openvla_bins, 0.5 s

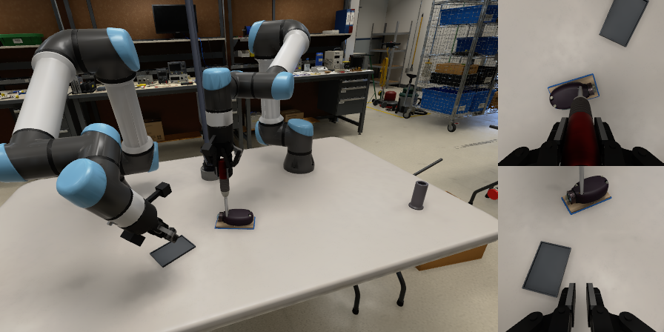R -205 175 687, 31 54 78, 86 20 -48, 12. L -80 11 845, 3 90 43, -93 -13 34, 30. Camera 581, -4 -90 -43

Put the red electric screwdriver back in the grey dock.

128 128 128 128 128 128 37 128 124 126 128 121 125 60
